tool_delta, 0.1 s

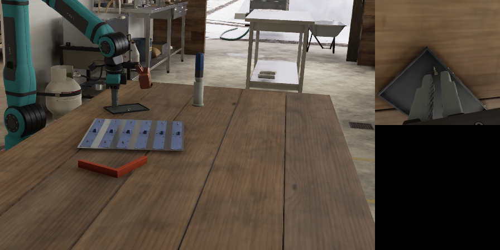R -259 476 1868, -1 99 15, -3 -15 99, 11. Base. Camera 502, 1 29 96, 100 -3 0

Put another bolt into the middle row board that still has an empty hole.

R500499507500500500500 B500500500
